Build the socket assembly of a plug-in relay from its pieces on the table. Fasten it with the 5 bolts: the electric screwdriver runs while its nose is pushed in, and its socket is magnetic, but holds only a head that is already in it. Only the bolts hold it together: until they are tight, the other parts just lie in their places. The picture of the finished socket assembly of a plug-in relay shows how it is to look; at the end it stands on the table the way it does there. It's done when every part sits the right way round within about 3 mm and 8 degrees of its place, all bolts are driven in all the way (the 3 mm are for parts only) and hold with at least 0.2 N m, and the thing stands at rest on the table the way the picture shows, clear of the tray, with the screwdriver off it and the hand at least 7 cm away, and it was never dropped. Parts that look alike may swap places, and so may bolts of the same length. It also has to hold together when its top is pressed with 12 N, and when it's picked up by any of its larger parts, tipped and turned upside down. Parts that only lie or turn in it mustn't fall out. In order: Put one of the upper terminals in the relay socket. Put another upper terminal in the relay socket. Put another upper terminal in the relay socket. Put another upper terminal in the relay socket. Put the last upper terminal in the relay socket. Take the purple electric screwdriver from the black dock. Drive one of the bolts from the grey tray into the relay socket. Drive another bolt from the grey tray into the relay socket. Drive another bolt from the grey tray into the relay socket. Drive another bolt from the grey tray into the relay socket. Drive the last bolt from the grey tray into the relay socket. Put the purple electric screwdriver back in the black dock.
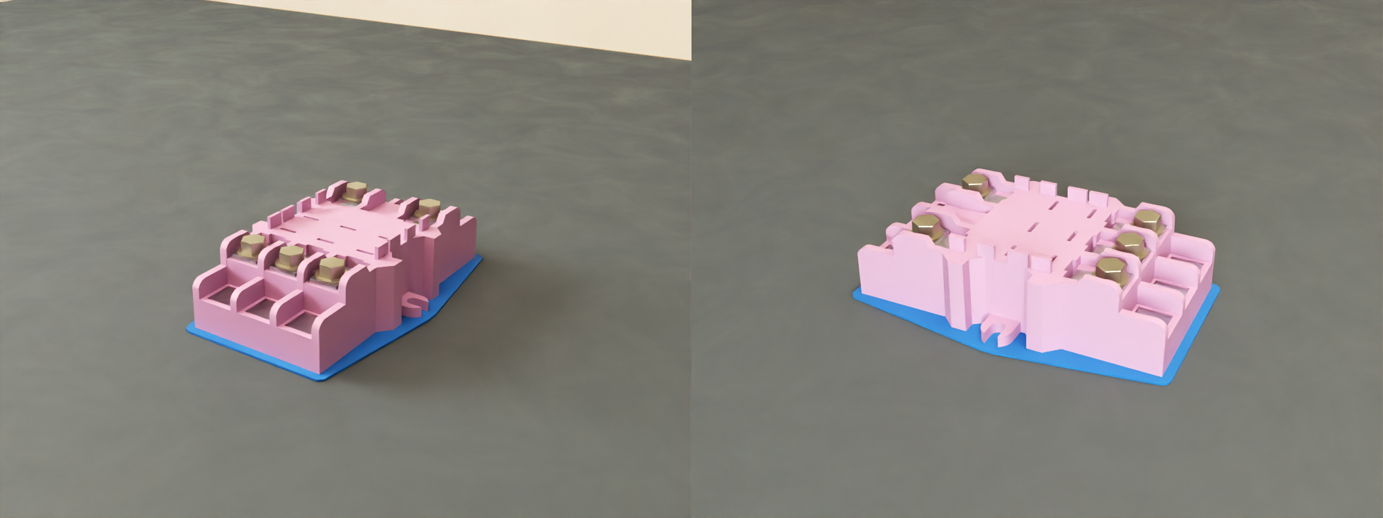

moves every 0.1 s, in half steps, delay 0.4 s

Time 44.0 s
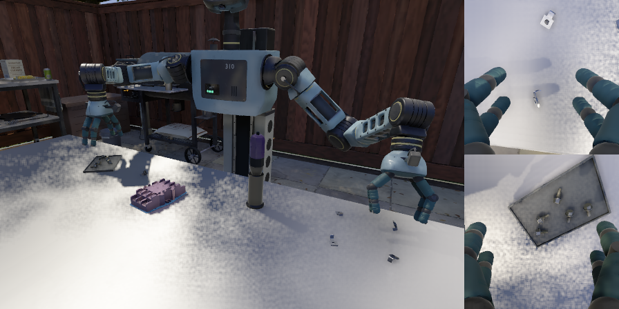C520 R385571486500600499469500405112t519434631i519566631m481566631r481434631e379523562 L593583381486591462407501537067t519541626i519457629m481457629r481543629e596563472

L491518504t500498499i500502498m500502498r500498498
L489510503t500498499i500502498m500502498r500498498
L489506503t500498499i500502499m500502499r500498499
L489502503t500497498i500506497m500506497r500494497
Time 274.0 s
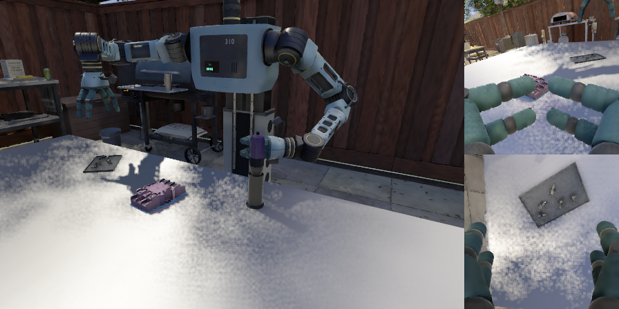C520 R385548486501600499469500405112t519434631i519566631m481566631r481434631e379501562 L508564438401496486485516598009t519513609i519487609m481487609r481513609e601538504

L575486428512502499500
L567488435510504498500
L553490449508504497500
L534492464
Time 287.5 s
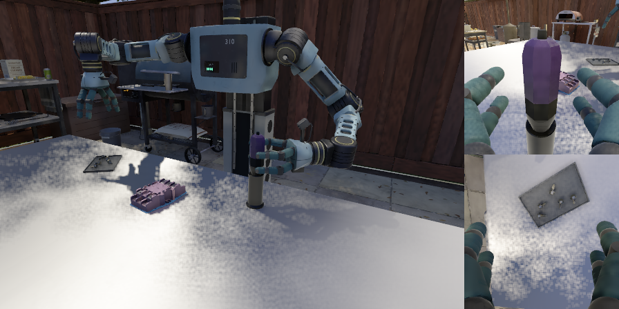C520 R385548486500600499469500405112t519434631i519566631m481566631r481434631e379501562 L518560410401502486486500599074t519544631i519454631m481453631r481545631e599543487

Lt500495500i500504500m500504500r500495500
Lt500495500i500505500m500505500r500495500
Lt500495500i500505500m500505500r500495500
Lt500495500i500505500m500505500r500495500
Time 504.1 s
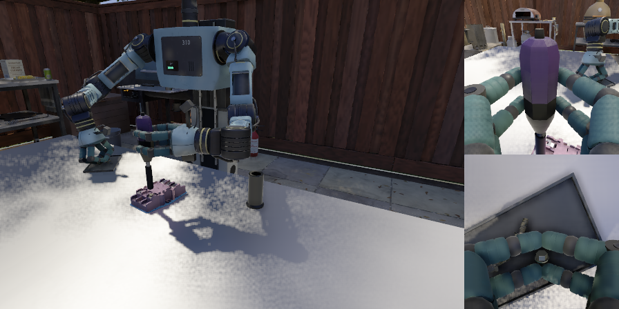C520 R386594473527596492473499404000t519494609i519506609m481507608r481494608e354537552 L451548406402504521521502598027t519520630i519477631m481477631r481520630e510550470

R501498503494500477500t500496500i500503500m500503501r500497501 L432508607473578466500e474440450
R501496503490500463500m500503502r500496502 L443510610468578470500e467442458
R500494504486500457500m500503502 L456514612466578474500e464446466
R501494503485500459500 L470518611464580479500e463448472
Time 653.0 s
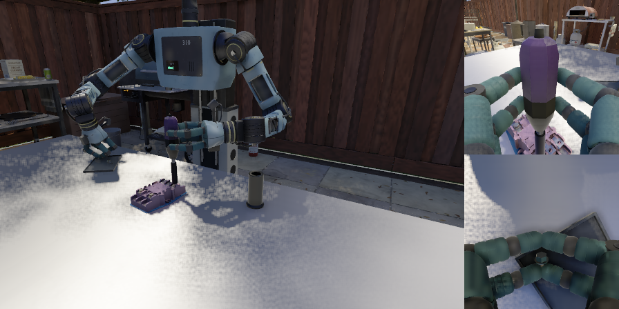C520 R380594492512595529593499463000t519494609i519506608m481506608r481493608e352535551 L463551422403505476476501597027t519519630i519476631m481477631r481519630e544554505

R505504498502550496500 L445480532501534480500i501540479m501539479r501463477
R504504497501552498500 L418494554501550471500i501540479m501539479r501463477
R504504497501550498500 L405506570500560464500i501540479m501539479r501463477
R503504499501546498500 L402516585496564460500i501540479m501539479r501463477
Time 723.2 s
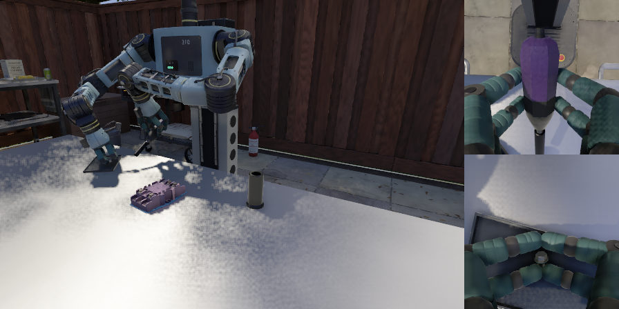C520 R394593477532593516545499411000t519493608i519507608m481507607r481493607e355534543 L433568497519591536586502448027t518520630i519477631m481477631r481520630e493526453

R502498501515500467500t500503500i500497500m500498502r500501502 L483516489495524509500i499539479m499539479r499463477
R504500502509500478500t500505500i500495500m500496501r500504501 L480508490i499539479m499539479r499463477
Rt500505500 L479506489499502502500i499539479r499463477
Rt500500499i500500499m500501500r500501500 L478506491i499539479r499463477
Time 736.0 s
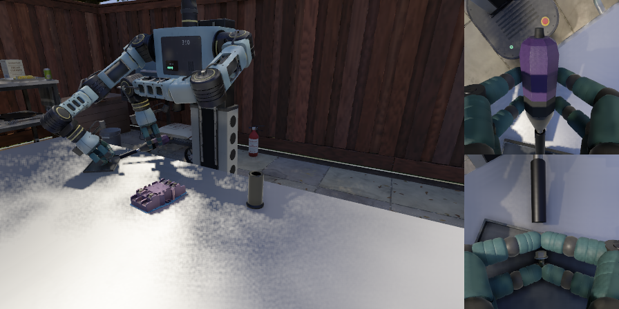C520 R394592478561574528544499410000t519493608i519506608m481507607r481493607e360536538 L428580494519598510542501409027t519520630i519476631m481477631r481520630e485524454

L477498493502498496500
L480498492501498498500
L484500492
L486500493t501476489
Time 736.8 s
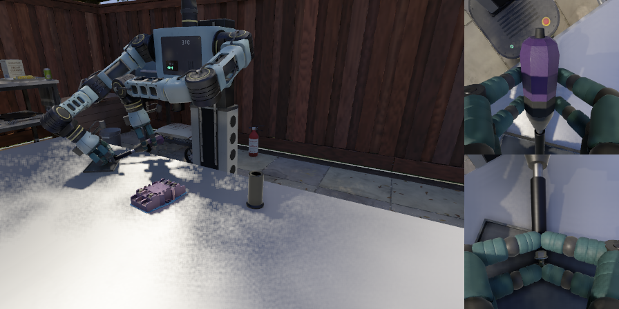C520 R394592478561574528544499410000t519493608i519506608m481507607r481493607e360536538 L424580492522597512544501410027t518520630i519477631m481477631r481520630e481523456

L492500498
L493500496
L491500495
L493500496
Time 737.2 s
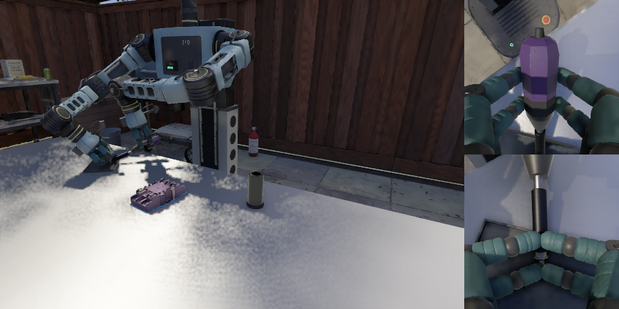C520 R394592478561574528544499410000t519493608i519506608m481507607r481493607e360536538 L421581491522597512544501410027t519520630i519476631m481477631r481520630e479523456

L491500495
L491500495
L491500495
hold
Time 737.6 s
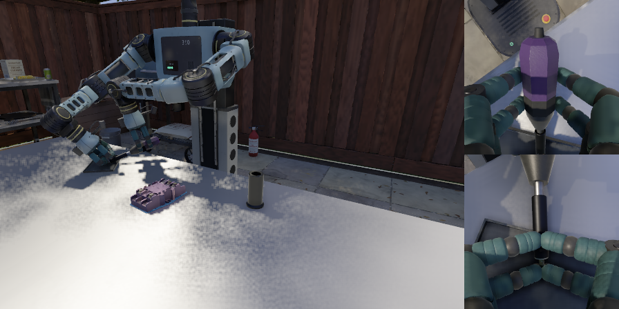C520 R394592478560575528544499410000t519493608i519506608m481507607r481493607e360536538 L420581490522597512544501410027t519520630i519476631m481477631r481520630e478523457

hold
L500498500
L504496502
R505502503501498498500 L505496503
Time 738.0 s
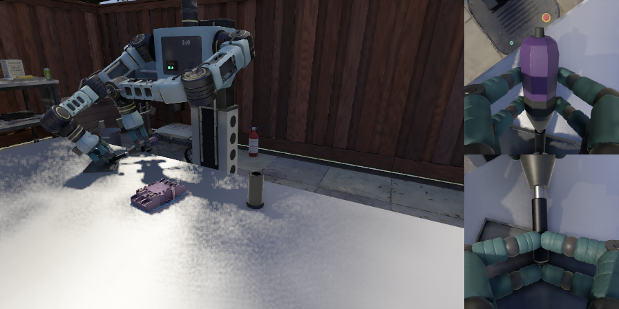C520 R393592478560575528543499410000t519493608i519506608m481506606r481493607e360536538 L419581490522597512544501410027t519520630i519476631m481477631r481520630e477523457

hold
hold
hold
hold
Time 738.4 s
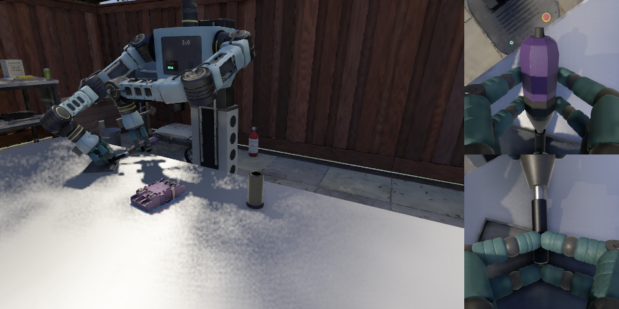C520 R393592478561575528543499410000t519493608i519506608m481506606r481493607e360536538 L419581490522597512544501410027t519520630i519476631m481477631r481520630e477523457

hold
hold
Lt499476490
hold
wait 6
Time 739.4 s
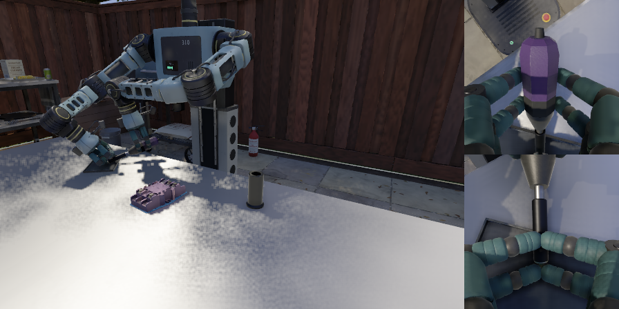C520 R394592478561574528544499410000t519493608i519506608m481506606r481493607e360536538 L419581490522597512544501410027t519520630i519477631m481477631r481520630e478523457

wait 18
Lt501476490
hold
hold
hold
hold
hold
hold
hold
hold
hold
Lr500463479
hold
hold
hold
hold
hold
hold
hold
hold
hold
Rt500500499i500499499m500499501r500502500
Rt500497500i500503500m500503502r500498501
Rt500493501i500507501m500507503r500494502
Rt500493501i500508501m500508503r500493502
Rm500508502r500492502
Rm500508502r500493502
Rm500507502r500493502
Ri500501500m500506503r500494503
R502502501m500505503
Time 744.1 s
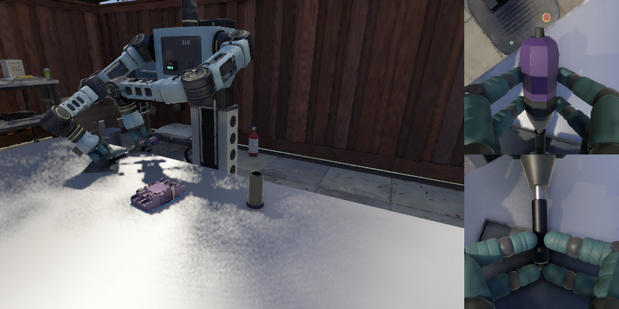C520 R394592478561574528544498410008t519487609i519511609m481510607r481490607e360536538 L419581490522597512544501410027t519520630i519477631m481477631r481520630e478523457

R500500500
R496496500m500504503r500496503 L505492503
R494488499m500503503r500497503 L514484507
R494472499497500505500m500502503r500498503 L523474516501494498500
R496454498493500514500m500499501r500501501 L532466525503486495500t499476490e512492490
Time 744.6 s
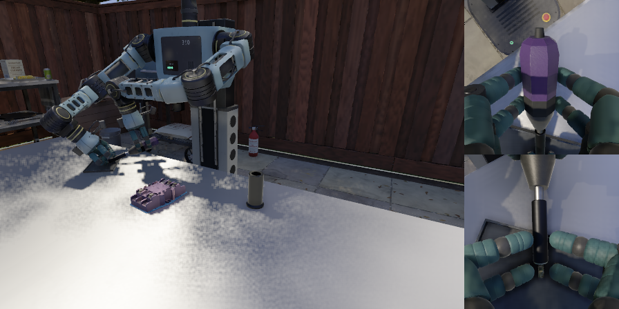C520 R394592478561574529544498410013t519485609i519515609m481516608r481484608e360536538 L419581490522597512544501410027t519520630i519477631m481477631r481520630e478523457

R504442502489500526500m500497499r500503499 L537462537505472489500
R509438505485500533500 L541458546510460485500
R514448507484500535500m500497498 L544456550515444480500e523492485
R512460506485500528500 L544454550520432479500
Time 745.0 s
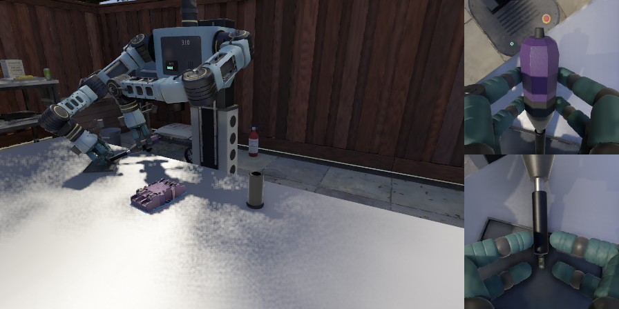C520 R393590477560574529544499410014t519485609i519515609m481519611r481481611e359535538 L421579491522597512544501410027t519520630i519477631m481477631r481520630e479523456

R511476505491500518500r500501499 L543456543524424479500
L539454534528422481500e570514482
L538454517532422482500
L536454500534422486500
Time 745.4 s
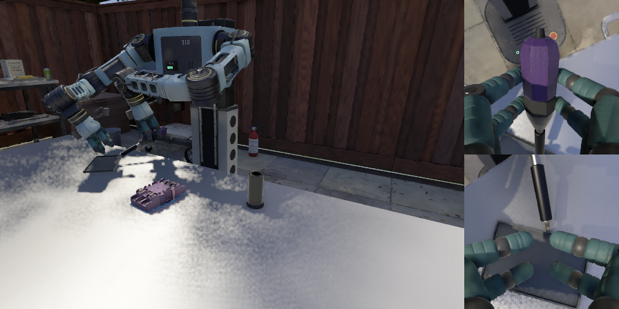C520 R393580477546586522544499410014t519485609i519515609m481516610r481484610e354531541 L428573499525594522563502422027t518520630i519477631m481477631r481520630e482523455

L534454477539422491500
L531452453541424494500e637514501
L532450424544426498500
L535450401546428501500
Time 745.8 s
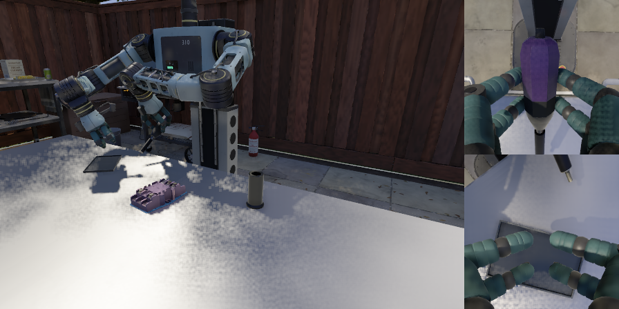C520 R394577478539590518544499410014t519485609i519515609m481515609r481485609e353530542 L434565506520586547591502458027t518520630i519477631m481477631r481520630e493524452

L539454385546434508500
L541460377544440511500
L540466374542446515500
L538472373538452517500
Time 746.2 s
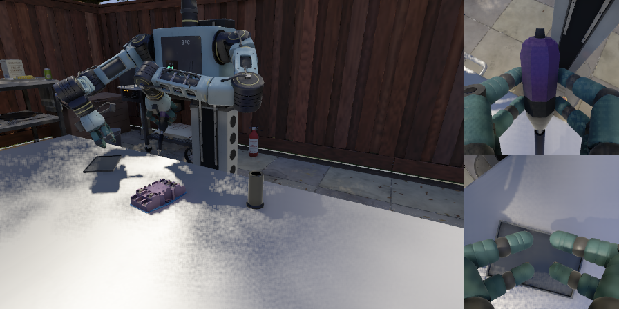C520 R394577478540590518544499410014t519485609i519515609m481515609r481485609e353530542 L439556500496572570600503503027t518520630i519477631m481477631r481520630e516526451

L540478374536456521500
L543482373534460522500
L547486374533462524500
L550488373531462527500
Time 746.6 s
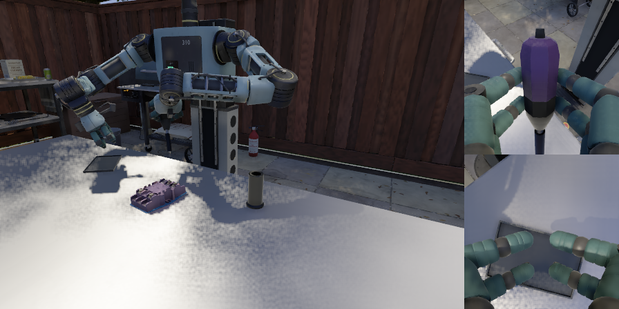C520 R394577478540590518544499410014t519485609i519515609m481515609r481485609e353530542 L445548479464550579591502541027t518520630i519477631m481477631r481520630e538523456

L552492374530462529500
L554496373529462531500e486536511
L557502381526462532500e473554513
L557506394524464532500t501476490i499539478r499463479e462566517
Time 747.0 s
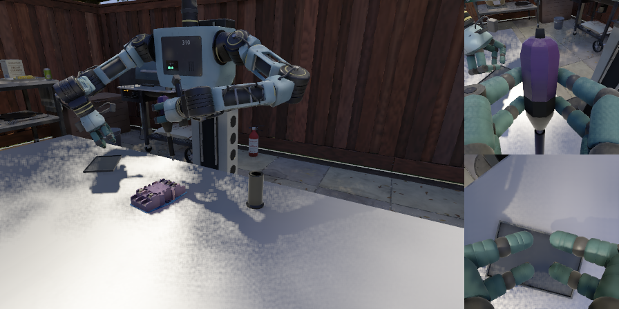C520 R394577478540590518544499410014t519485609i519515609m481515609r481485609e353530542 L452544457439527575578502563027t518520630i519477631m481477631r481520630e546521461

L549514417519470528500i499539478r499463479e456562516
L535522446514478521500i499539478r499463479
L516522472507488513500i499539478r499463479e463536506
L505514491504494506500i499539478r499463479
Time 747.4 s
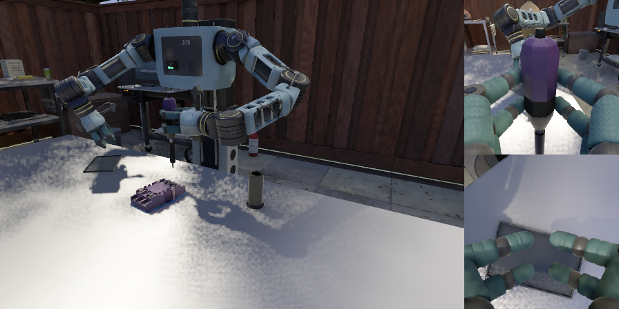C520 R394577478539590518544499410014t519485609i519515609m481515609r481485609e353530542 L461543434421502561561502579027t518520630i519477631m481477631r481520630e545526463

Li499539478r499463479
Li499539478r499463479
Li499539478r499463479
Li499539478r499463479
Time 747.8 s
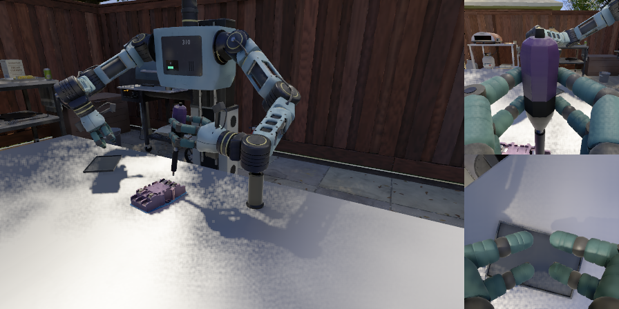C520 R394577478539590518544499410014t519485609i519515609m481515609r481485609e353530542 L469545421413485548548502588026t519520630i519477631m481477631r481520630e539535465

Li499539478r499463479
Li499539478r499463479
Li499539478r499463479
Li499539478r499463479
Li499539478r499463479
Li499539478r499463479
Li499539478r499463479
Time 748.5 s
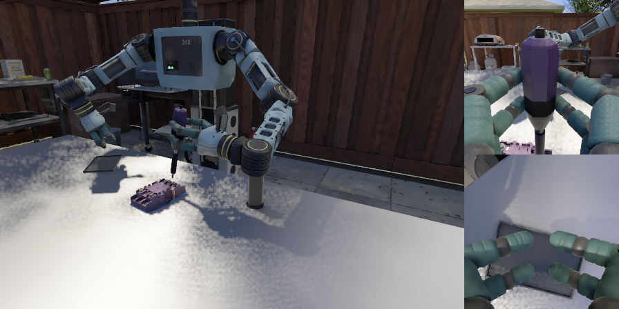C520 R394577478539590518544499410014t519485609i519515609m481515609r481485609e353530542 L468546421413484547548501588026t519520630i519477631m481477631r481520630e538536465

Li499539478r499463479
Li499539478r499463479
Li499539478r499463479
Li499539478r499463479
Li499539478r499463479
Li499539478r499463479
Li499539478r499463479
Li499539478r499463479
Li499539478r499463479
Li499539478m499539477r499463479
Li499539478m499539477r499463479
Li499539478r499463479
Lt500476489i499539478m499539478r499463479
Li499539478m499539478r499463479
Li499539478m499539478r499463479
Li499539478m499539478r499463479
Li499539478m499539478r499463479
Li499539478m499539478r499463479
Li499539478m499539478r499463479
Li499539478m499539478r499463479
Li499539478m499539478r499463479
Li499539478m499539478r499463479
Li499539478m499539478r499463479
Li499539478m499539478r499463479
Li499539478m499539478r499463479
Li499539478m499539478r499463479
Li499539478m499539478r499463479
Li499539478m499539478r499463479
Li499539478m499539478r499463479
Li499539478m499539478r499463479
Li499539478m499539478r499463479
Li499539478m499539478r499463479
Li499539478m499539478r499463479
Li499539478m499539478r499463479
Li499539478m499539478r499463479
Li499539478m499539478r499463479
Li499539478m499539478r499463479
Li499539478m499539478r499463479
Li499539478r499463478
Li499539478r499463478
Li499539478m499539478r499463479
Li499539478m499539478r499463479
Li499539478m499539478r499463479
Li499539478r499463478
Li499539478r499463478
Li499539478m499539478r499463479
Li499539478m499539478r499463479
Li499539478r499463478
Li499539478r499463478
Li499539478r499463478
Li499539478m499539478r499463479
Li499539478m499539478r499463479
Li499539478m499539477r499463478
Li499539478m499539477r499463478
Li499539478m499539478r499463479
Li499539478m499539478r499463479
Li499539478m499539478r499463478
Li499539478m499539478r499463478
Li499539478m499539478r499463479
Li499539478m499539478r499463479
Li499539478m499539478r499463478
Li499539478m499539478r499463478
Li499539478m499539478r499463478
Li499539478m499539478r499463479
Li499539478m499539478r499463479
Li499539478m499539478r499463478
Li499539478m499539478r499463478
Li499539478m499539478r499463478
Li499539478m499539478r499463479
Li499539478m499539478r499463479
Li499539478m499539478r499463478
L495498506i499539478m499539478r499463478
L487498511i499539478m499539478r499463478
L477502518i499539478m499539478r499463478e491516509
L470504523i499539478m499539478r499463478
L470508523i499539478m499539478r499463478
L477510518i499539478m499539478r499463478
L486512513i499539478m499539478r499463478
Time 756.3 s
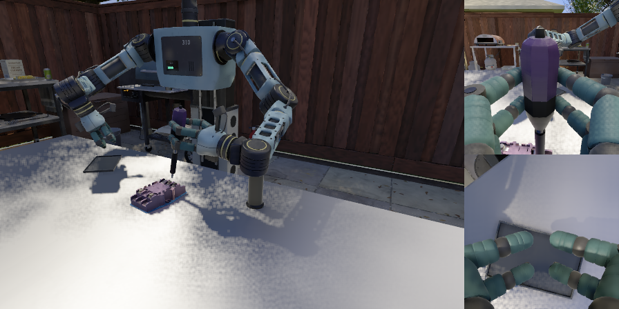C520 R394577478539590518544499410014t519485609i519515609m481515609r481485609e353530542 L468546421413484547548501588026t519520630i519477631m481477631r481520630e538536465

L494514508i499539478m499539478r499463478
L500512504i499539478m499539478r499463478
L501510503i499539478m499539478r499463478
Li499539478m499539478r499463478
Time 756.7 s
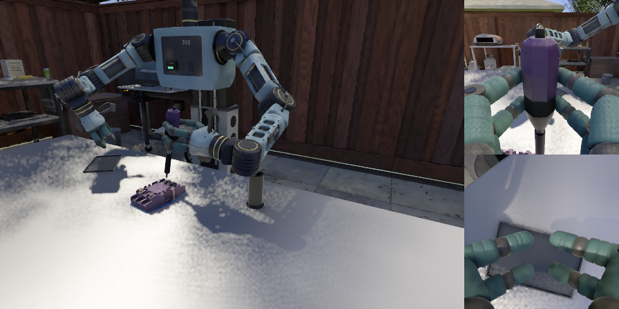C520 R394577478539590518544499410014t519485609i519515609m481515609r481485609e353530542 L463548424413484547548501588026t519520630i519477631m481477631r481520630e537539467

L501500503i499539478m499539478r499463478
Li499539478m499539478r499463478
L504498502i499539478m499539478r499463478
L504498502i499539478m499539478r499463478
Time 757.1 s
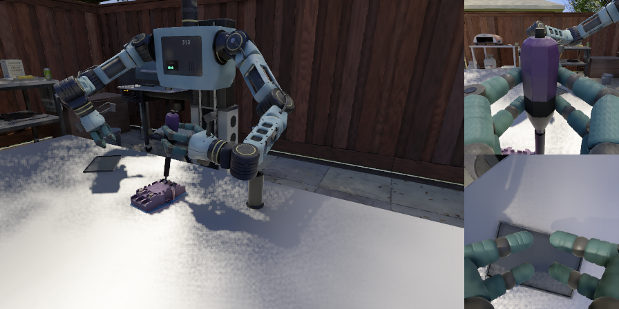C520 R394577478539590518544499410014t519485609i519515609m481515609r481485609e353530542 L462551425413484547548501588026t519520630i519477631m481477631r481520630e536540468

L504498500i499539478m499539478r499463478
L498496504497500496500i499539478m499539478r499463478
L489494508496500491500i499539478m499539478r499463478
L480490512492500485500i499539478m499539478r499463478
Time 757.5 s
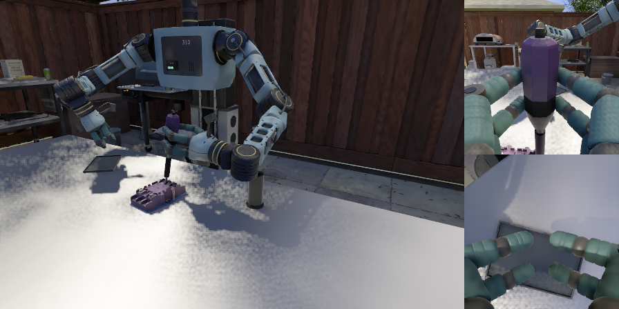C520 R394577478539590518544499410014t519485609i519515609m481515609r481485609e353530542 L463551425413484547548501588026t519520630i519477631m481477631r481520630e536540468

L472488515489500478500i499539478m499539478r499463478
L469490516487500477500i499539478m499539478r499463478
L472492515488500480500i499539478m499539478r499463478
L478494511490500484500i499539478m499539478r499463478
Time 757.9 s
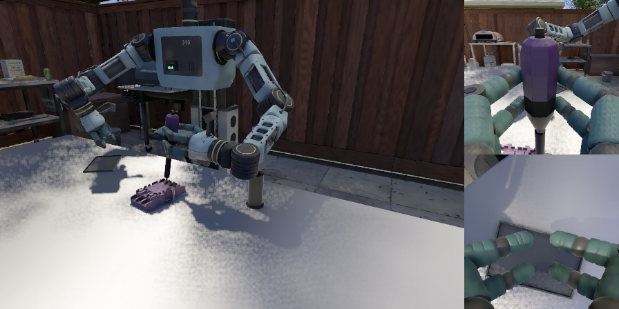C520 R394577478539590518544499410014t519485609i519515609m481515609r481485609e353530542 L462551425413487548548501588026t519520630i519477631m481477631r481520630e536540468

L486494506i499539478m499539478r499463478
L494496504i499539478m499539478r499463478
Li499539478m499539478r499463478
L499500502498500499500i499539478m499539478r499463478
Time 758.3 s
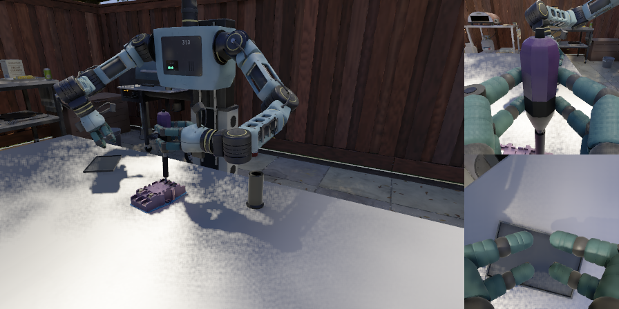C520 R394577478539590518544499410014t519485609i519515609m481515609r481485609e353530542 L457550427412502548548501588026t519520630i519477631m481477631r481520630e539538468

Li499539478m499539478r499463478
Li499539478m499539478r499463478
Li499539478m499539478r499463478
Li499539478m499539478r499463478
Li499539478m499539478r499463478
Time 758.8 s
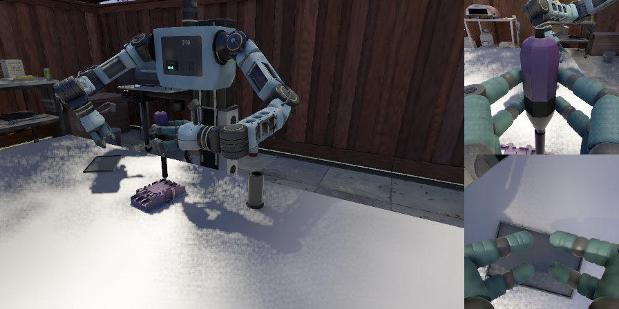C520 R394577478539590518544499410014t519485609i519515609m481515609r481485609e353530542 L456550427412505548548501588026t519520630i519477631m481477631r481520630e540537467

Li499539478m499539478r499463478
Li499539478m499539478r499463478
Li499539478m499539478r499463478
Li499539478m499539478r499463478
Li499539478m499539478r499463478
Li499539478m499539478r499463478
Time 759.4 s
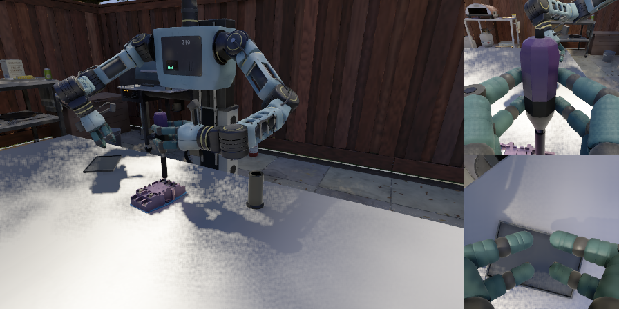C520 R394577478539590518544499410014t519485609i519515609m481515609r481485609e353530542 L456551427412506548548501588026t519520630i519477631m481477631r481520630e539537467

Li499539478m499539478r499463478
Li499539478m499539478r499463478
Li499539478m499539478r499463478
Li499539478m499539478r499463478
Li499539478m499539478r499463478
Li499539478m499539478r499463478
Li499539478m499539478r499463478
Li499539478m499539478r499463478
Li499539478m499539478r499463478
Li499539478m499539478r499463478
Li499539478m499539478r499463478
Li499539478m499539478r499463478
Li499539478m499539478r499463478
Li499539478m499539478r499463478
Li499539478m499539478r499463478
Li499539478m499539478r499463478
Li499539478m499539478r499463478
Li499539478m499539478r499463478
Li499539478m499539478r499463478
Li499539478m499539478r499463478
Li499539478m499539478r499463478
Li499539478m499539478r499463478
Li499539478m499539478r499463478
Li499539478m499539478r499463478
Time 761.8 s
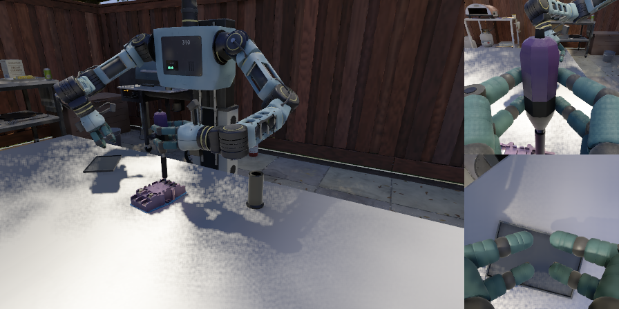C520 R394577478539590518544499410014t519485609i519515609m481515609r481485609e353530542 L456551427412506548548501588026t519520630i519477631m481477631r481520630e539537467

Li499539478m499539478r499463478
Li499539478m499539478r499463478
Li499539478m499539478r499463478
Li499539478m499539478r499463478
Li499539478m499539478r499463478
Li499539478m499539478r499463478
Li499539478m499539478r499463478
Li499539478m499539478r499463478
Li499539478m499539478r499463478
Li499539478m499539478r499463478
Li499539478m499539478r499463478
L500500504i499539478m499539478r499463478
L500504504i499539478m499539478r499463478
L500508504i499539478m499539478r499463478
L501508503i499539478m499539478r499463478
L499506502i499539478m499539478r499463478
L499504502i499539478m499539478r499463478
L498504504i499539478m499539478r499463478
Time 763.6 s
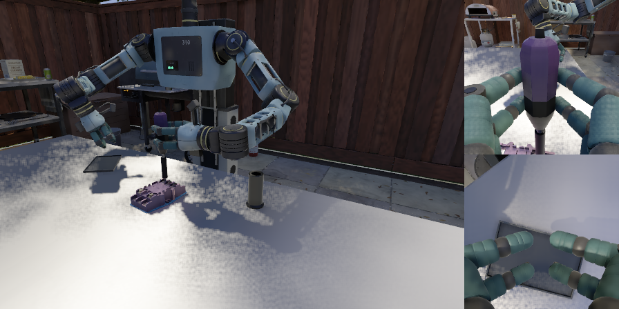C520 R394577478539590518544499410014t519485609i519515609m481515609r481485609e353530542 L456551428412506548548501588026t519520630i519477631m481477631r481520630e539537467

Li499539478m499539478r499463478
Li499539478m499539478r499463478
Li499539478m499539478r499463478
Li499539478m499539478r499463478
